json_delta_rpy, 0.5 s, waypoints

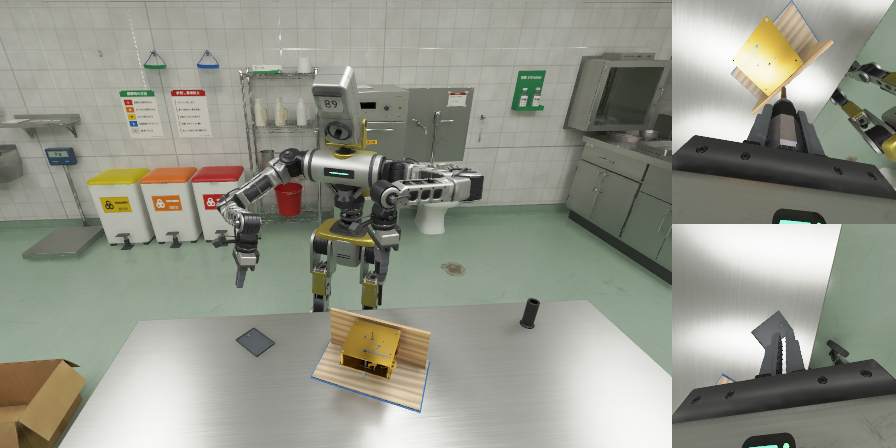R 506 -198 973, 20 -18 -96, -69 -72 -1, 7. L 461 251 1114, 0 0 -100, -83 -56 0, 33. Base. Camera 1279 430 1650, -84 -32 -44, -35 94 0

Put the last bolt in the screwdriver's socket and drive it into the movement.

{"right": {"position": {"x": 15.5, "y": 47.0, "z": 0.9}, "rotation": {"roll": -0.2, "pitch": 0.2, "yaw": 5.1}, "grip": 0.08}, "left": {"position": {"x": -24.8, "y": 41.5, "z": 0.9}, "rotation": {"roll": 0.1, "pitch": 0.0, "yaw": 5.0}, "grip": 0.21}, "base": {"forward": 0.0, "left": 0.0, "turn_left": -3.9}}
